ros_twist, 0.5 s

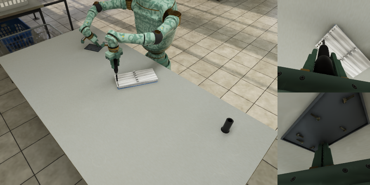R 459 -329 18, -47 3 -88, -5 -100 0, 2. L 661 213 175, 1 0 -100, -100 -5 -1, 34. Base. Camera 1275 1115 965, -48 -53 -70, -73 68 -1

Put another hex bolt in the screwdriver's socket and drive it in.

right_twist: {linear: {x: 0.000, y: 0.000, z: 0.000}, angular: {x: 0.00, y: 0.00, z: 0.00}}
right_gripper: {position: 0.000}
left_twist: {linear: {x: 0.000, y: 0.000, z: 0.000}, angular: {x: 0.00, y: 0.00, z: 0.00}}
left_gripper: {position: 0.024}
cmd_vel: {linear: {x: 0.000, y: 0.000}, angular: {z: 0.000}}
